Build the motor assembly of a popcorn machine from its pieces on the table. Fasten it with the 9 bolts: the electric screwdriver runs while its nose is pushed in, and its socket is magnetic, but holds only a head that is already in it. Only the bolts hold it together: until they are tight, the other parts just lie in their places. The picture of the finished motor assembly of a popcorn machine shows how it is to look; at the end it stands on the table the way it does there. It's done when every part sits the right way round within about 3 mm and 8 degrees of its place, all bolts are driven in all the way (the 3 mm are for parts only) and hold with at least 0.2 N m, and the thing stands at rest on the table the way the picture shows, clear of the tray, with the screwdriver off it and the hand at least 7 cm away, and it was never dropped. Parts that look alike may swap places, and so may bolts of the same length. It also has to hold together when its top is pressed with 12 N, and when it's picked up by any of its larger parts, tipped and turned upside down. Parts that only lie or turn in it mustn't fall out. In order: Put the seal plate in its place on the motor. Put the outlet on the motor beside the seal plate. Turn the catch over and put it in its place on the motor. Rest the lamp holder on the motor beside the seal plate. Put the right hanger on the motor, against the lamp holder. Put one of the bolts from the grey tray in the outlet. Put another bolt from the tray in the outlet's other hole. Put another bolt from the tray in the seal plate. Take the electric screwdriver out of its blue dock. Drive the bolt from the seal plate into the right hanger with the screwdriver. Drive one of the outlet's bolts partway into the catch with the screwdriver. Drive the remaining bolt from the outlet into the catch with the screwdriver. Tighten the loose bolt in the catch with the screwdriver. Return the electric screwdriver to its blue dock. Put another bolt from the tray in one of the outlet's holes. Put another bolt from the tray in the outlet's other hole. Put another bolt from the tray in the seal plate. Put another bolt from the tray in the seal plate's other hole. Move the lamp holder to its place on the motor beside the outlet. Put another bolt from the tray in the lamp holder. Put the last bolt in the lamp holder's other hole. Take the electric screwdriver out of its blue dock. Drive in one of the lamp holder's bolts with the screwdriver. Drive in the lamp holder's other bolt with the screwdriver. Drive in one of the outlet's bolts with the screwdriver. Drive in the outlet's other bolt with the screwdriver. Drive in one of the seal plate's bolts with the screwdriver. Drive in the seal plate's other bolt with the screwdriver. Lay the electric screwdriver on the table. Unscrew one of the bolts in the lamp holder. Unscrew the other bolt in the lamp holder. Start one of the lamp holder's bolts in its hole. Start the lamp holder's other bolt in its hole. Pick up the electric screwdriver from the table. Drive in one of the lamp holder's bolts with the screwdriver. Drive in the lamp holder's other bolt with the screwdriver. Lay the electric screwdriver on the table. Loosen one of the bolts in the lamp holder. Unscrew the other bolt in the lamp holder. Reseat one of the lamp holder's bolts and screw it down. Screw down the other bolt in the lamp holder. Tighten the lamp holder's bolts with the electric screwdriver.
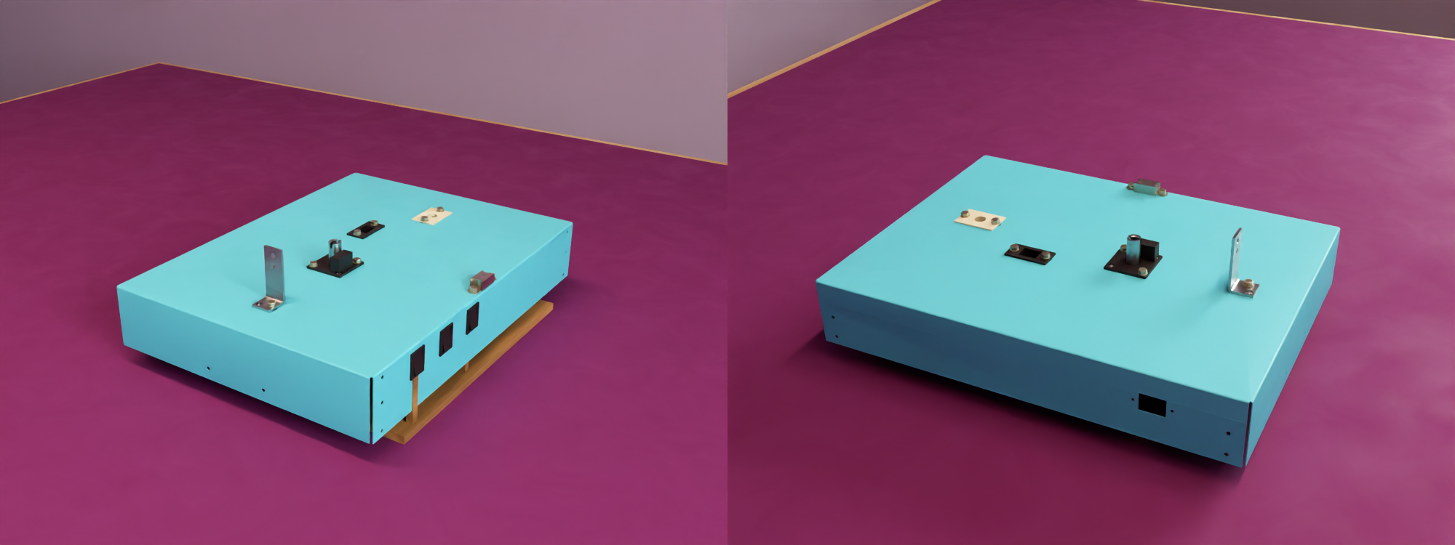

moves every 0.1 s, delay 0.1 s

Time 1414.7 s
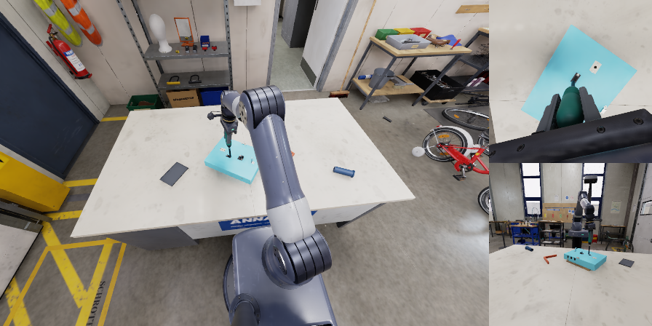C554 R470659403487599493458501591031e504562336 E494554

hold
hold
hold
R501498499
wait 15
R501500499
R501502499
R501504499
R501505499
hold
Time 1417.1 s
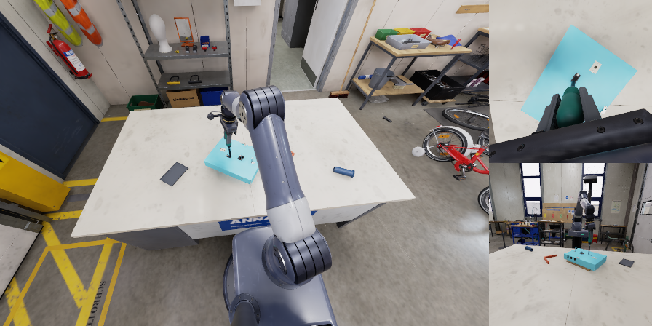C554 R470660403487599493458501591031e504562337 E494554

hold
hold
R501503499
hold
R501504499
